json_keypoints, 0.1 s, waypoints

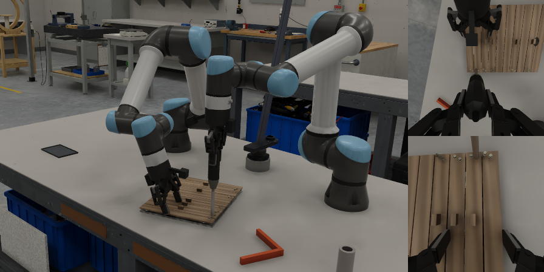R 545 45 30, -17 30 -94, 94 32 -6, 85. L 498 179 221, 1 -1 -100, -95 -32 -1, 35. Camera 1555 1042 698, -72 -62 -29, -66 75 3
{"right": {"points": [564.8, 8.2, 142.4, 494.9, 27.7, 33.2, 594.4, 61.7, 26.4]}, "left": {"points": [496.4, 179.8, 341.1, 472.1, 170.3, 220.8, 523.9, 187.8, 221.4]}}

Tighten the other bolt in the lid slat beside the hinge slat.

{"right": {"points": [564.0, 8.0, 139.9, 494.9, 27.8, 30.4, 594.4, 61.8, 24.4]}, "left": {"points": [496.5, 179.5, 337.2, 476.8, 171.8, 216.9, 519.2, 186.4, 217.4]}}
